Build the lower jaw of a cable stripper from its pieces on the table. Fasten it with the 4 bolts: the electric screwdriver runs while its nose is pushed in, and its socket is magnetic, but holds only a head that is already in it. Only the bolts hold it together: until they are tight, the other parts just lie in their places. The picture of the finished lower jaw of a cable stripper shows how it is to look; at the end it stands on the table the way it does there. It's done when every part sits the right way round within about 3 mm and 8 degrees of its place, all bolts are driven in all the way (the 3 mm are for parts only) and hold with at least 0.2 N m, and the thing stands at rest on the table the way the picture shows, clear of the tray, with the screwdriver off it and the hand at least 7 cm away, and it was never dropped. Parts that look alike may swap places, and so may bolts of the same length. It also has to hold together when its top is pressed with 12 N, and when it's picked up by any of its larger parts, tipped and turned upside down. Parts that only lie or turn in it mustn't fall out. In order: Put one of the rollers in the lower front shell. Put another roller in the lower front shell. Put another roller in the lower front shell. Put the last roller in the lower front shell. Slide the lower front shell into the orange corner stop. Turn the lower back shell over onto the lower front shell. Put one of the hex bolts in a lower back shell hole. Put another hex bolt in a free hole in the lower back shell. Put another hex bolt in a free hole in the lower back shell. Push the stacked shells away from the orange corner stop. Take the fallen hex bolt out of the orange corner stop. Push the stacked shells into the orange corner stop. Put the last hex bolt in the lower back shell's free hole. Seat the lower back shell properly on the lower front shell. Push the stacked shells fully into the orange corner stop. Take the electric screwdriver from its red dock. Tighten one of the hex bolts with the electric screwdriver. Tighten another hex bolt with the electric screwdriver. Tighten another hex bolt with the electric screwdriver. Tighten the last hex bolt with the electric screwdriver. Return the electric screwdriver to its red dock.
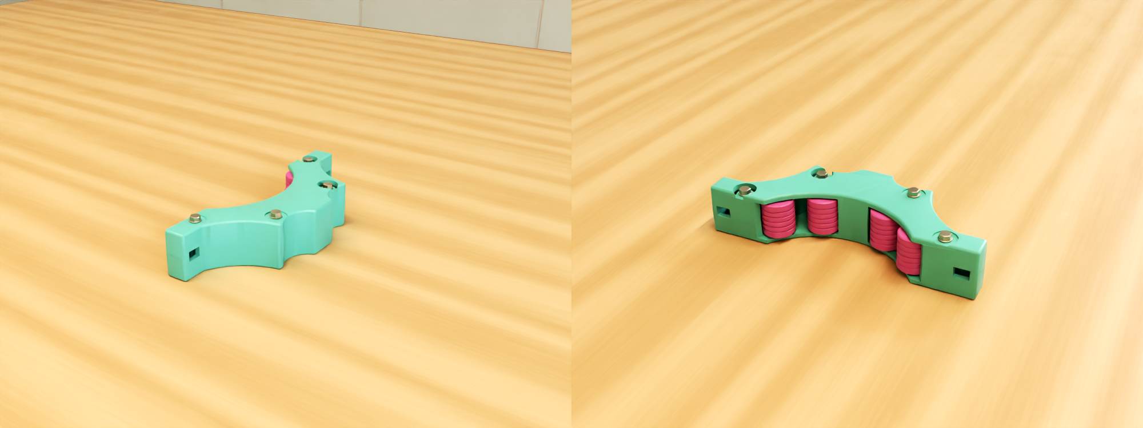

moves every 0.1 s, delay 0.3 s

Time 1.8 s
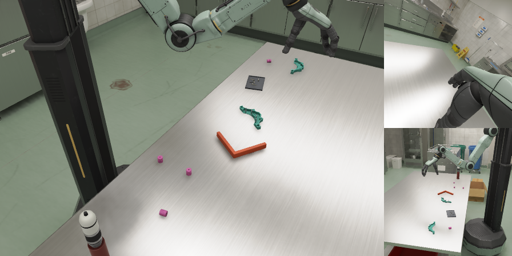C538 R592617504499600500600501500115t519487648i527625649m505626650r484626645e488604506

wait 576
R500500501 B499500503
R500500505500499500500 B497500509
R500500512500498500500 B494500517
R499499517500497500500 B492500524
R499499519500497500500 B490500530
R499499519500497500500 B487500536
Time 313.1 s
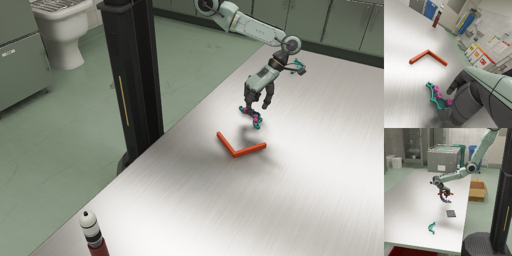C538 R559683513500600499406500465026t519525649i519587650m508552590r487549580e513593558

hold
R500500500
hold
hold
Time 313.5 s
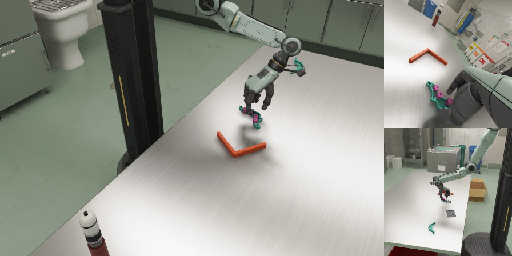C538 R559684513500600499406500465026t519525649i519587650m508552590r487549580e513593558

hold
hold
hold
hold
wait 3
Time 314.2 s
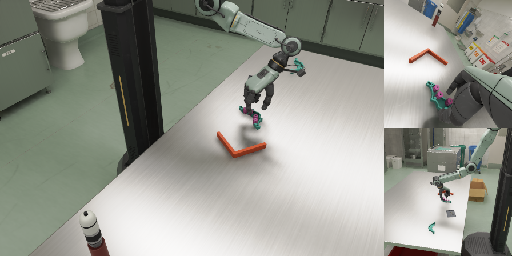C538 R559684513500600499406500465026t519525649i519587650m508552590r487549580e513593558

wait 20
R500501500
R500503500
R500506500
R500510500
R500511500
R499509500
R499506500500500499500
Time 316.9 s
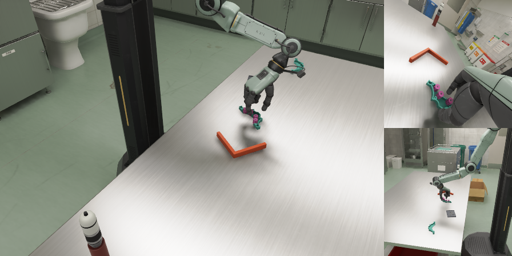C538 R559686513500600499406500465026t519525649i519587650m508552590r487549580e515592557

hold
hold
hold
Rt500503500i500498500
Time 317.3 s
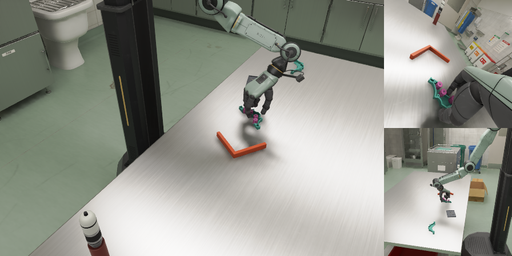C538 R559690513501600499406501465026t519525649i519587650m508552590r487549580e515592557

Rt500504500
Rt501508499i501494499m500500497r500500497
Rt501511498i501490499m500499496r500500496
Rt501507498i501493499m500500496
Rt500506499i500494499m500500496r500500497
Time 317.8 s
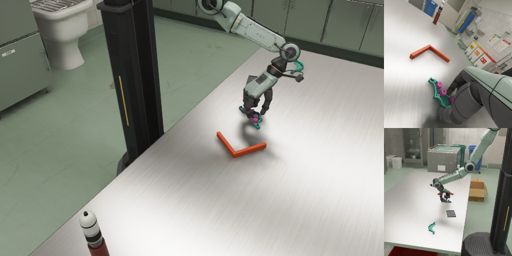C538 R559689513501600499406501465020t520529649i520585649m508552589r487549579e515592557

Rm500500496r500500497
Rt500507499i501493499m500500496r500500497
Rt500508499m500500496r500501497
Ri501493499m500500496r500501497
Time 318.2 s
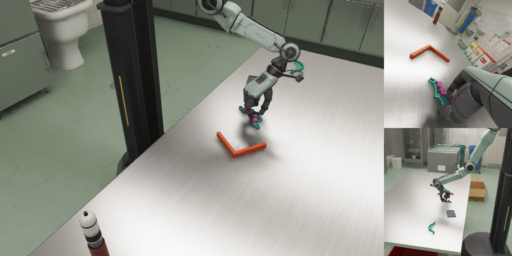C538 R559689513501600499406501465014t520533648i520580649m508552583r487549574e515592557

Rt500509498i501492498m500500497r500501497
Ri501491498m500501498r500501497
Rt500509498m500501498
Rm500502498r500501498
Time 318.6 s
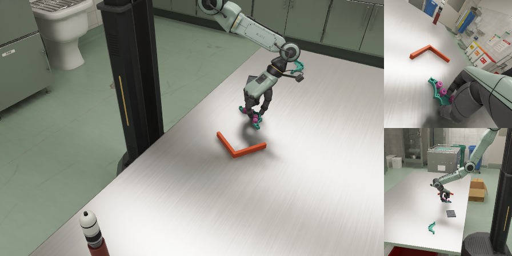C538 R559689513501600499406501465013t520534648i520580649m508552578r487550570e515592557

hold
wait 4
R500500500500499500500
R500499499500497500500
R499499498500494500500t501509498
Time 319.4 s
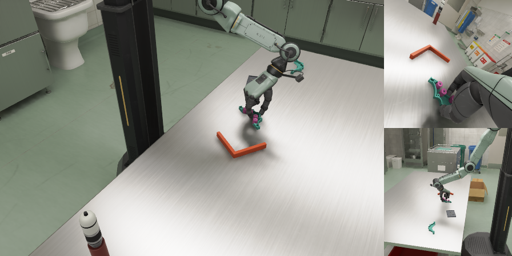C538 R559689513501600499406501465014t520534648i520580649m508554575r487551567e515592557

R497499497500491500500
R496499495500488500500
R496499493500485500500
R495500492500483500500
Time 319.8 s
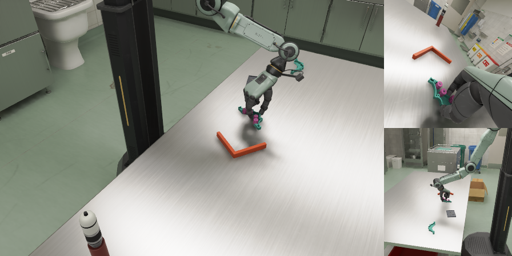C538 R558689512501600500410501457014t520534648i520580649m508554575r487551567e512593558

R495501493499482500500
R495500493499481500500
R495500493499481500500
R494500492499482500500
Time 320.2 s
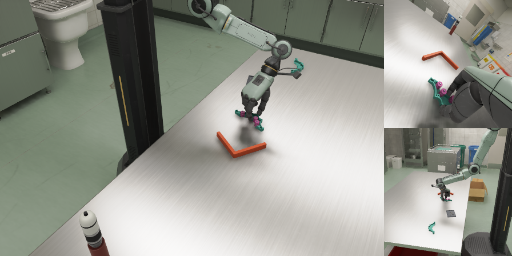C538 R556689509501600500423501436014t520534648i520580649m508554575r487551567e504597561

R494499492500482499500
R495499493500482499500
R495500493499482500500
R495500492499482500500
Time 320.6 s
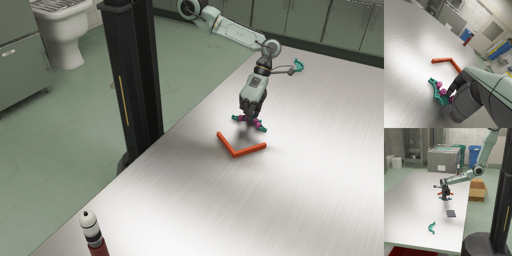C538 R554689505501600501445501417014t520534648i520580649m508554575r487551567e493600565

R495500491500482499500
R494500491500482499500
R493500492499481500500
R494500492499481500500
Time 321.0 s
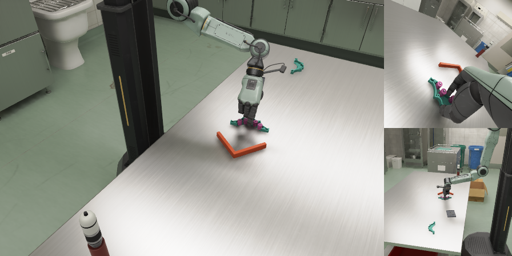C538 R552689502501600501470501405014t520534648i520580649m508554575r487551567e484601568

R494500491499482499500
R494500491500482499500
R494500491500482500500
R494500490499482500500
